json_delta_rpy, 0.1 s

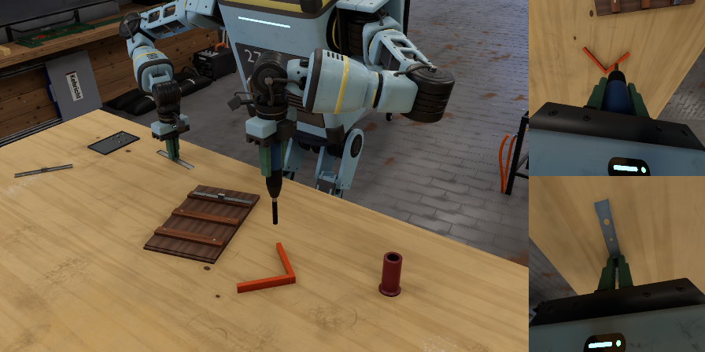R 238 -306 19, 1 0 -100, 100 -9 1, 7. L 450 270 259, 0 0 -100, -100 0 0, 35. Base. Camera 1262 930 836, -66 -56 -50, -63 78 -3

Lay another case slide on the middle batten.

{"right": {"position": {"x": 0.2, "y": 0.0, "z": 2.9}, "grip": 0.00}, "left": {"grip": 0.00}}
